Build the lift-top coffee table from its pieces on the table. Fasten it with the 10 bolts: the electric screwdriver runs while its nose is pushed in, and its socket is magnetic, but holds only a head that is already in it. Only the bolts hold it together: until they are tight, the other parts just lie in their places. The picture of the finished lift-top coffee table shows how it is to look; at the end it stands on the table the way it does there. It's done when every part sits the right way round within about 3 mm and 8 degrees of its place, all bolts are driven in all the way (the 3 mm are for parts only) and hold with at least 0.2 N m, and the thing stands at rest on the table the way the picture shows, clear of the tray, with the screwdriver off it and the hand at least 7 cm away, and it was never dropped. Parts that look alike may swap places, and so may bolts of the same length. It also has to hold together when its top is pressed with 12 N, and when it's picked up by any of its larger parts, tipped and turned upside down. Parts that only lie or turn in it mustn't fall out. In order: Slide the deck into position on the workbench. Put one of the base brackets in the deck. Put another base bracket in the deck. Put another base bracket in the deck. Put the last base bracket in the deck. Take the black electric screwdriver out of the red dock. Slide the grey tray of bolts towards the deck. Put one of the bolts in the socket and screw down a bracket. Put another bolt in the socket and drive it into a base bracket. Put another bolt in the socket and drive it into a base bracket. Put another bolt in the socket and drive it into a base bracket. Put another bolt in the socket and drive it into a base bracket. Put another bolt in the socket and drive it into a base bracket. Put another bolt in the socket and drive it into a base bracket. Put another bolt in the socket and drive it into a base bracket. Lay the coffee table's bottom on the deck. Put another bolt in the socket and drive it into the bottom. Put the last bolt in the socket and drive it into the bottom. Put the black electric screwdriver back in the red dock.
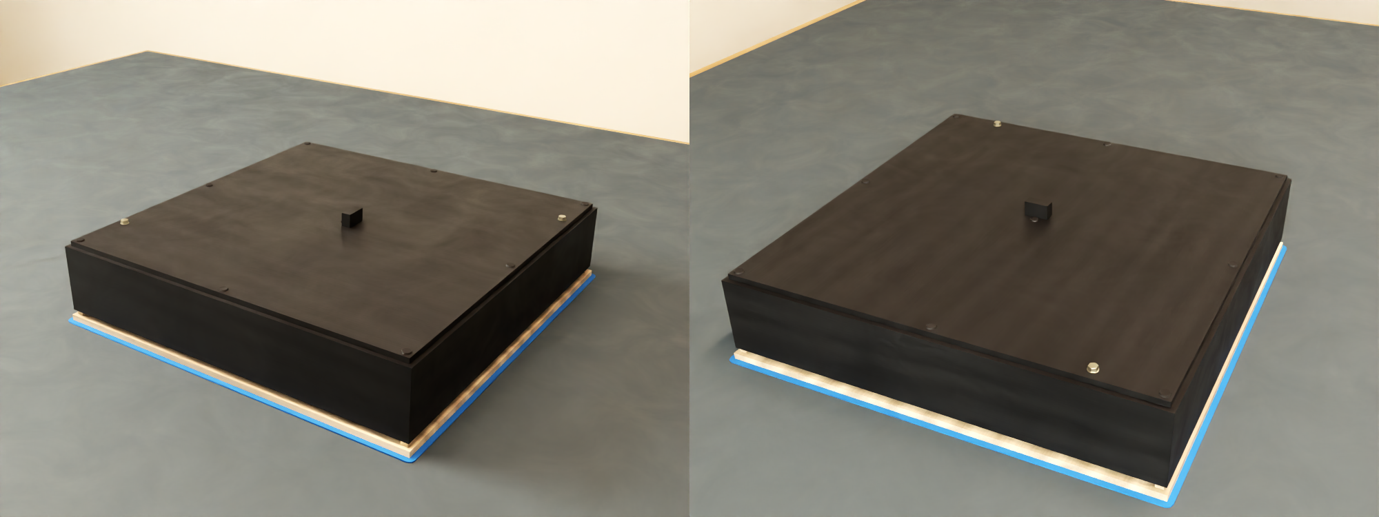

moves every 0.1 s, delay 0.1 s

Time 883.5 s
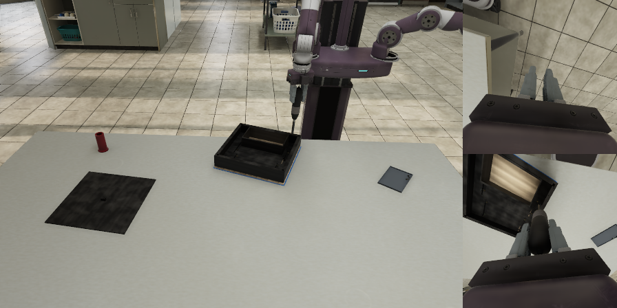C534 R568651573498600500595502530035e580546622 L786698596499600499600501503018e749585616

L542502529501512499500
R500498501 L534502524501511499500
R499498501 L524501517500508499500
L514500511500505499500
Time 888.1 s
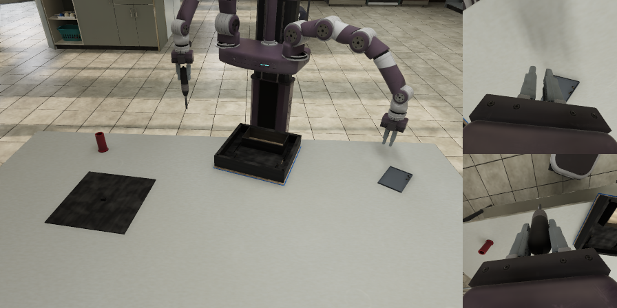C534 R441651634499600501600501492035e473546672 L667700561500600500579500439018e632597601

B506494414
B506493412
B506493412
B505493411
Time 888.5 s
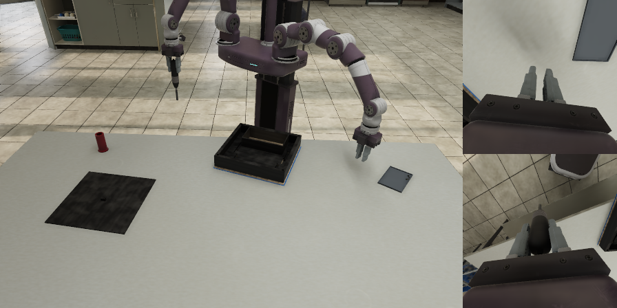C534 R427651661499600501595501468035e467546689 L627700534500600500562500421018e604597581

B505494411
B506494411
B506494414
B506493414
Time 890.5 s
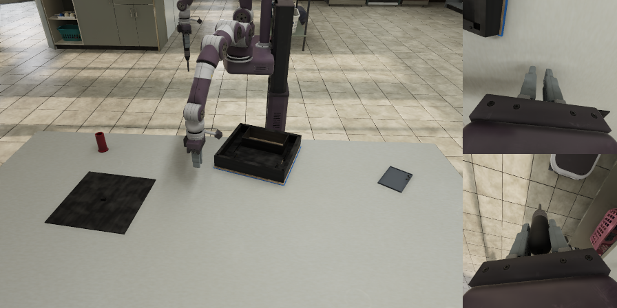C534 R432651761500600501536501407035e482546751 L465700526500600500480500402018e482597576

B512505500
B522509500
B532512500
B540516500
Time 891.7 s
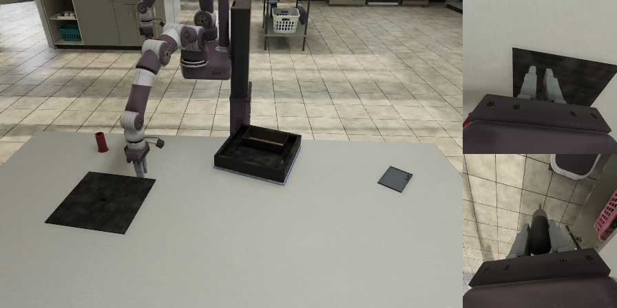C534 R377651745500600501536501407035e430546736 L409700510500600500480500402018e430597561

B560524500
B554522500
B548519500
B539515500
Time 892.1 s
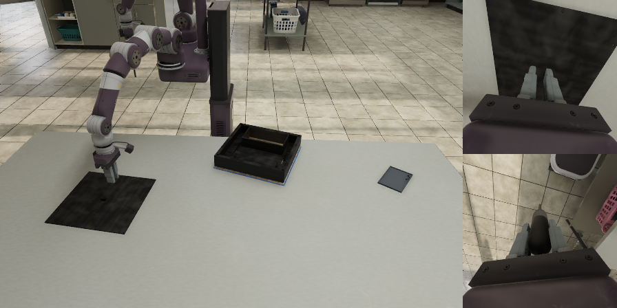C534 R352651737500600501536501407035e404546728 L384700502500600500480500402018e405597553

B532512500
B522509500
B512505500
hold
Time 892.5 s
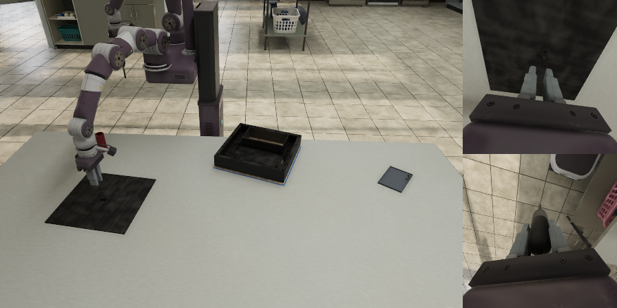C534 R340651734500600501536501407035e390546724 L372700498500600500480500402018e391596549

hold
hold
hold
hold
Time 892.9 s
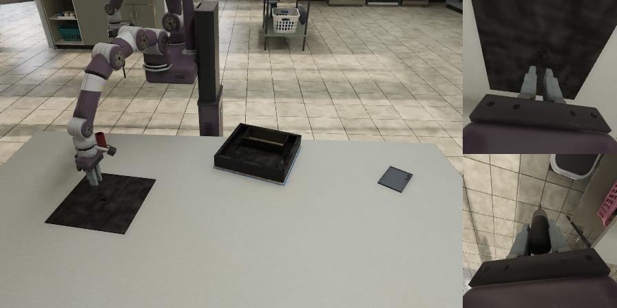C534 R341651734500600501536501407035e389546723 L373699499500600500480500402018e390597548

hold
hold
hold
hold
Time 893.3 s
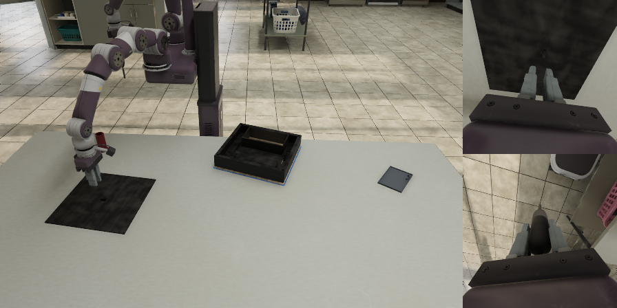C534 R340651733500600501536501407035e389546723 L372700498500600500480500402018e390597548

hold
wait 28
L501501500
L502504500
L504509499
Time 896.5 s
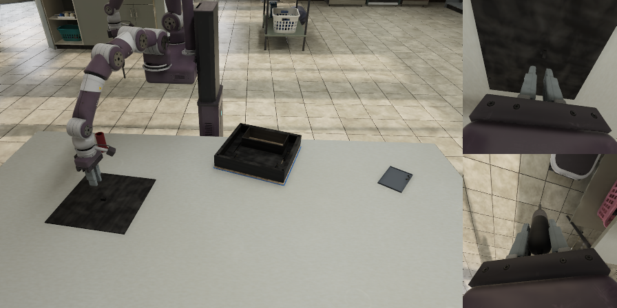C534 R340651734500600501536501407035e389546723 L372700498500600500480500402018e390598548

L505513498
L506516498499499500500
L506517498
L506517498
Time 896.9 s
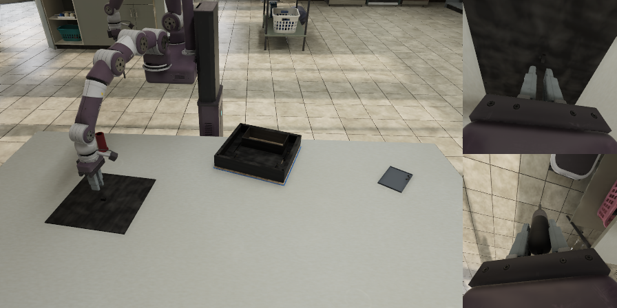C534 R340651734500600501536501407035e389546723 L374705497500600500480500402018e390603548

L505516497
L505516497
L505515498499499501500
L504513499
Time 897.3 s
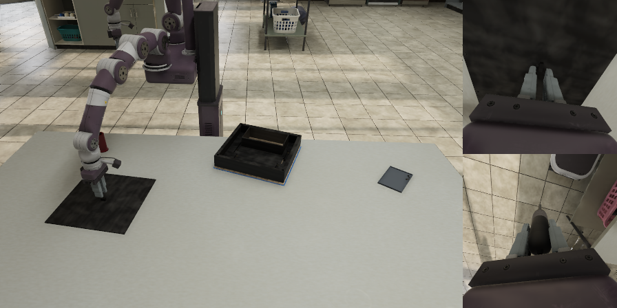C534 R340651734500600501536501407035e389546723 L376714496500600500481500402018e392612547

L502510500
L501508501500500500500
L500506501
L500503500
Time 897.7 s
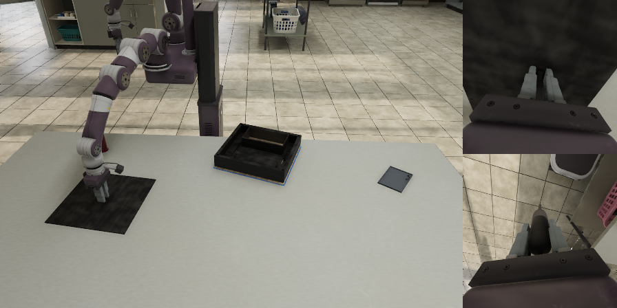C534 R340651734500600501536501407035e389546723 L376718496499600500481500402018e392616547

hold
hold
L501499501500500500482
hold
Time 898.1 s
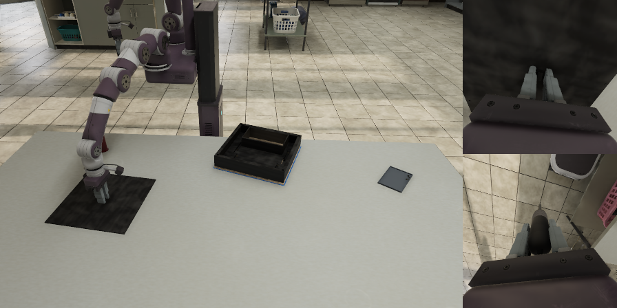C534 R340651734500600501536501407035e389546723 L376719496499600500481500402018e392618548

hold
hold
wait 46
L501497500
R502498500 L501494500
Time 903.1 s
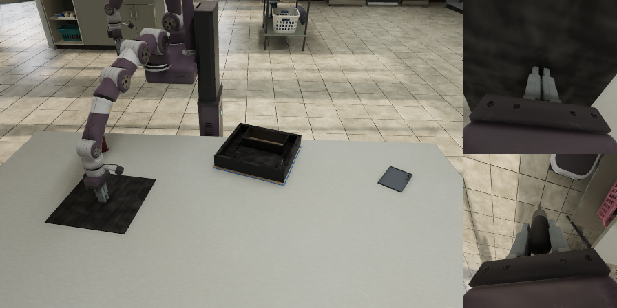C534 R340651734500600501536501407035e389546723 L376719496500600500481500402008e392618548

L501489501
R503499501 L501483502
L501474502
L500465501
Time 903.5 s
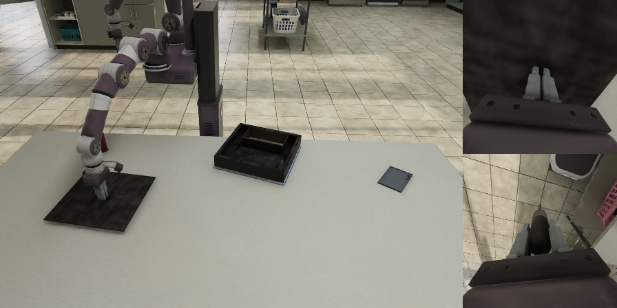C534 R341651733500600501536501407035e389546723 L376715496499600499481499402008e392613547

L500460502
L500457503
L497458508
L492460515
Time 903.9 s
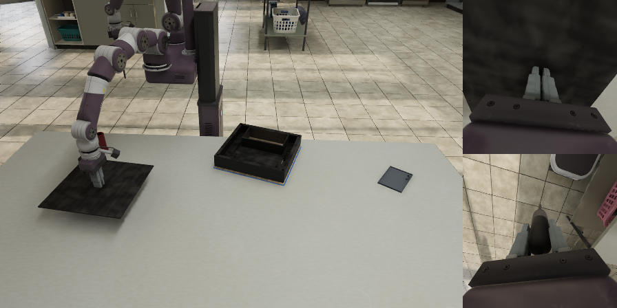C534 R341651733500600501536501407035e389546723 L375697497499600499481499402008e392594548

L485469525
L478476534
L475486540
L474492543
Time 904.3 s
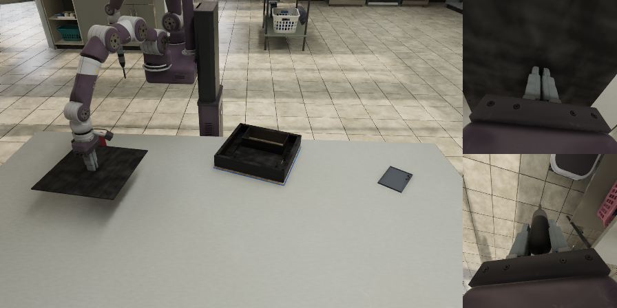C534 R341651733500600501536501407035e389546723 L369687507499600499482499402008e388582553

L474496544501501500500
L472498545
L472499545501502500500
L472499545502503500500
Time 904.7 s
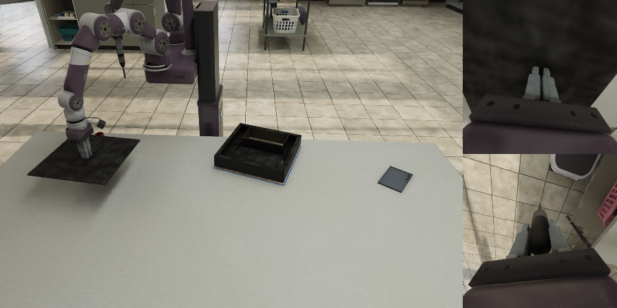C534 R341651733500600501536501407035e389546723 L357687525500600499481499402008e380574561

L473498544502504499500
L472498546502504499500
L472499547502504499500
L473498545502504499500
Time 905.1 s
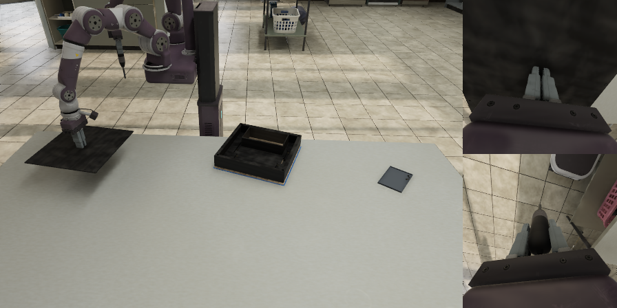C534 R340651733500600501536501407035e389546723 L345687543501600501476501403008e371571570

L472498545501505499500
L471499546501505499500
L470499548501505500500
L470499548501505500500
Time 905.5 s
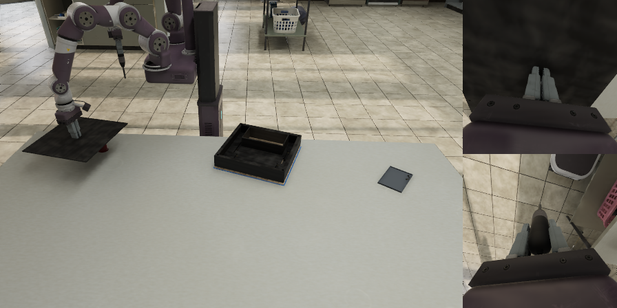C534 R341651733500600501536501407035e389546723 L333687561503600501470502405008e362570581

L471498546500505501500
L472498544500505501500
L471500544500505502500
L471502545499505503500
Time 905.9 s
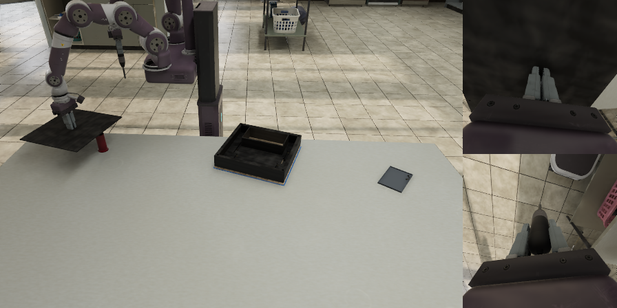C534 R341651733500600501536501407035e390546723 L321686580503600501464502407008e355570593

L473504542499504503500
L477505537500503502500
L482506528501502501500
L487504519
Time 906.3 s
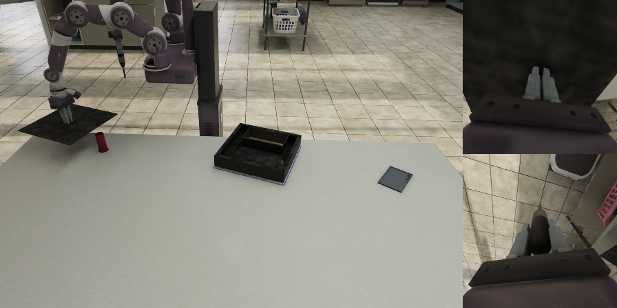C534 R340651734500600501536501407035e390545723 L310689596500600499459499409008e349573605

L493502510500501501500
L499500504
L501499501
hold
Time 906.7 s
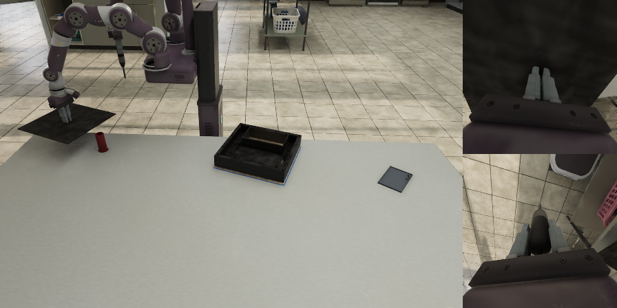C534 R341651734500600501536501407035e390545723 L308690600499600499458499409008e347575608

hold
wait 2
B497499505
B492497515
B485494526
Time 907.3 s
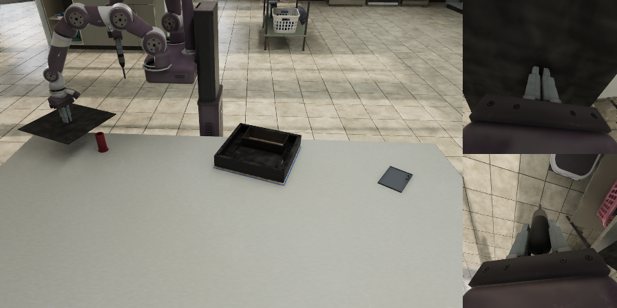C534 R340651733500600501537501407035e390545723 L309690599500600499459499409008e348575608

B479492538
B474490548
B469487557
B464485565
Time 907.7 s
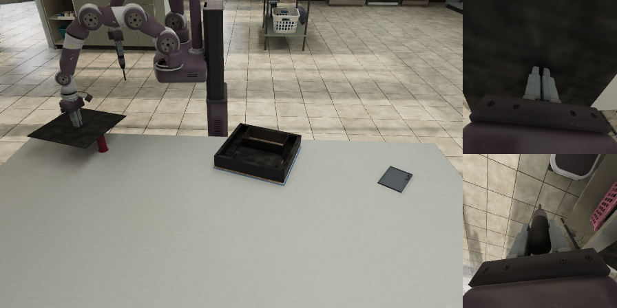C534 R343651724500600501548501412035e393545721 L327690588499600499470499405008e362575602

B460483573
B458482578
B456481581
B456481581
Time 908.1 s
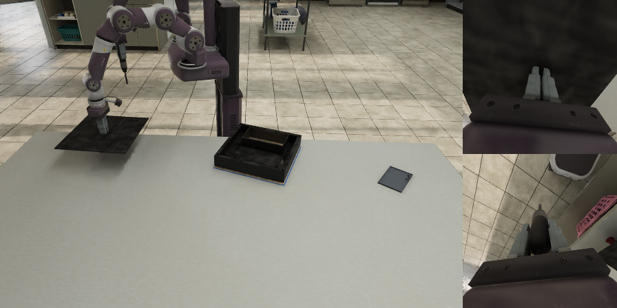C534 R350651710500600501565501424035e399545717 L364690573499600499491499400008e394575595

R500498501499500500500 B456481582
B456481581
B458482577
B462484570
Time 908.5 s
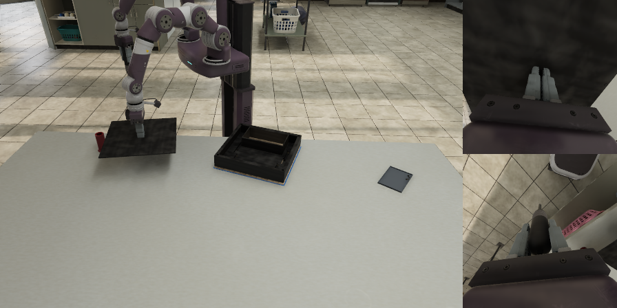C534 R361651696500600500581500441035e407545715 L406690566500600499514499401008e430575594

B466486562
B470488554
B475490546
R500499501 B481492535
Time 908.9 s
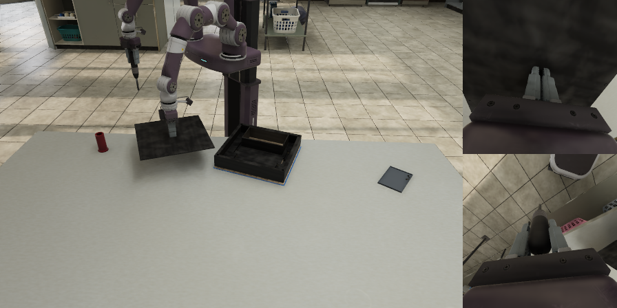C534 R371651688500600500590500456035e413546714 L438690568500600499531499405008e459576600

B488495523
B494498511
B499502507
B500507513
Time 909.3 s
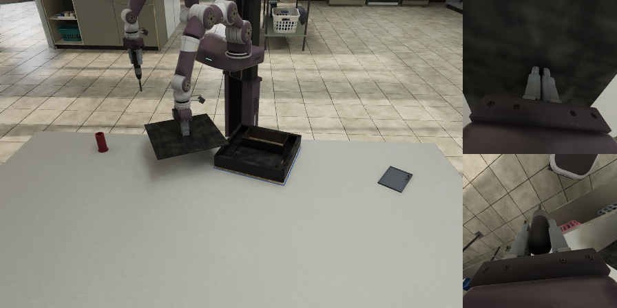C534 R375651686500600500592500462035e416546714 L449690570500600499537499407008e470575604

B500512525
B500518536
B500523547
B499528557
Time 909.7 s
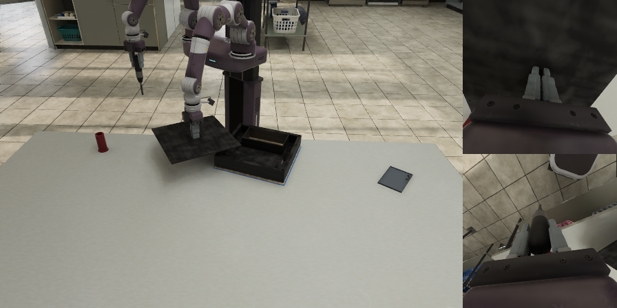C534 R380651673500600500595500469035e419545706 L463690563500600499544499410008e480575599

B498532565
B498535572
B497537577
B497539581
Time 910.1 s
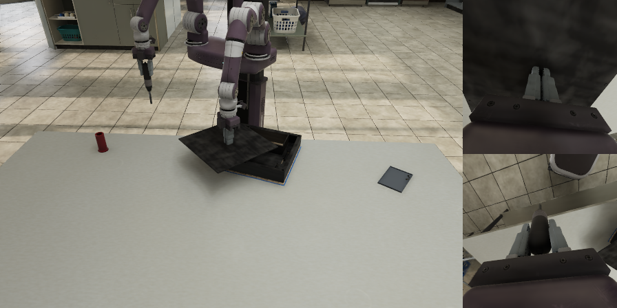C534 R399651643500600500599500488035e429545685 L502690551500600499561499420008e508575591

B497540583
B497540583
B497539581
B497536576
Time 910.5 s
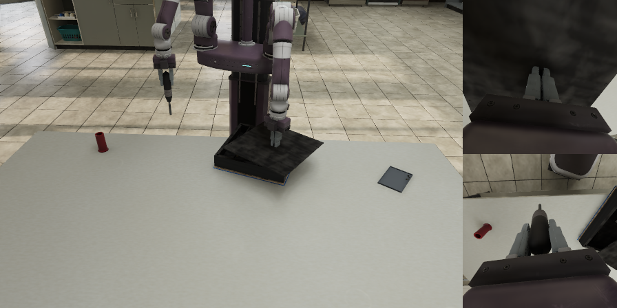C534 R430651613500600500599500512035e449545661 L551690548500600499578499437008e548575588

B498534571
B498531564
B499526555
B499521545
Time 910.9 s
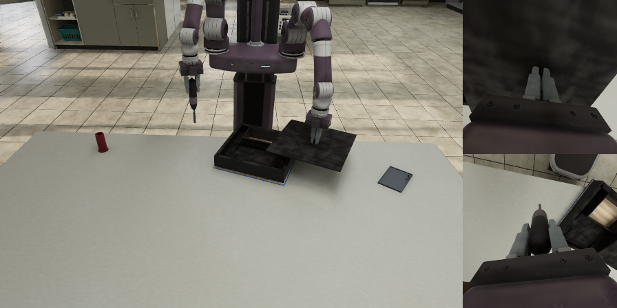C534 R460651595499600500595500531035e470545645 L591690555500600499589500454008e581575594

B500517534
B500511523
B500505512
hold
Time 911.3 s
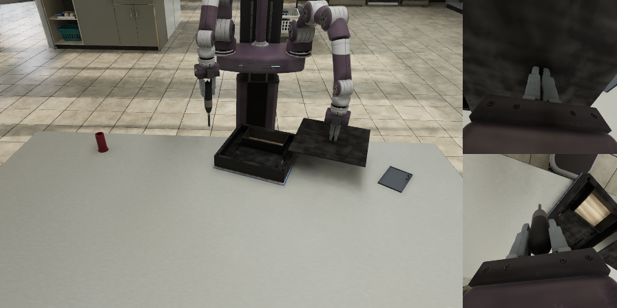C534 R474651588499600500592501539035e482546638 L609690560500600499592500462008e598575599

hold
hold
hold
hold
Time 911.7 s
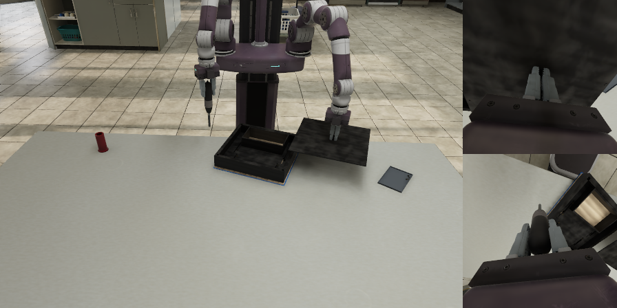C534 R474651588500600500592500540035e482546637 L608690560501600499592499462008e599575599

hold
hold
hold
hold
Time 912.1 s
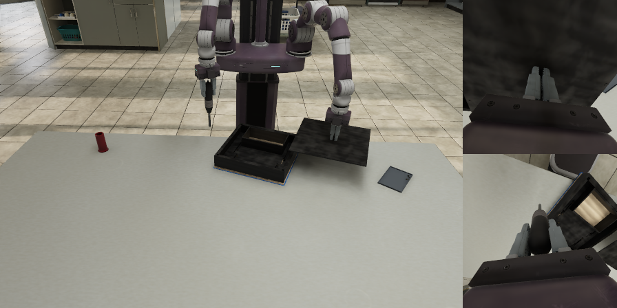C534 R474651588500600500592500540035e482545637 L609690560500600499592499462008e599575599

hold
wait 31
L499498501
L494498502
L487499503
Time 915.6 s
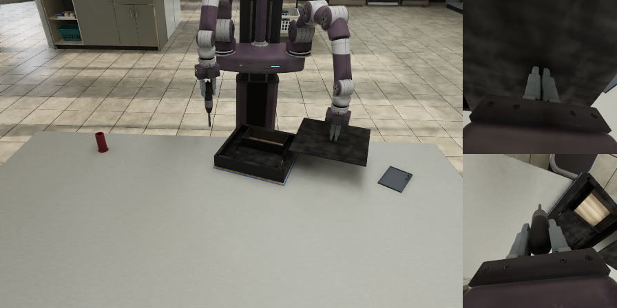C534 R474651588500600500592500540035e482545637 L608690560501600499592499462008e599575599

L477499504
L467499505
L459498506
L454499507501500501500
